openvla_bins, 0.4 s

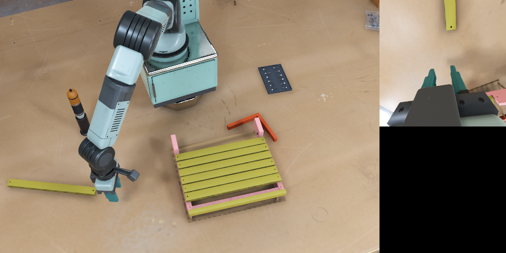R -232 201 1292, 7 59 80, 7 -81 59, 38. Camera 1219, -5 -62 -78

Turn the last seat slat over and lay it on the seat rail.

76 117 157 124 131 138 103
